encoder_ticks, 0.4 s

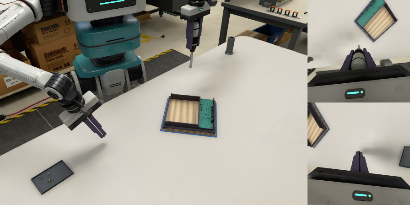R joints 72 54 -91 97 -83 63 27, 452 -190 54, -3 38 -93, 19 -91 -38, 2. L joints 73 71 -55 135 100 -108 80, 308 284 238, 0 0 -100, 28 -96 0, 37. Torso joints 364. Base. Camera 1157 -319 718, -71 35 -61, 45 89 -1
2872,2657,1014,3150,1099,2769,2356,2,2875,2858,1426,3587,3182,824,2960,37,364,0,0,2048

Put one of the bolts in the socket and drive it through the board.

2817,2613,1031,3197,1153,2662,2181,0,2881,2855,1430,3586,3189,818,2963,20,362,0,0,2048
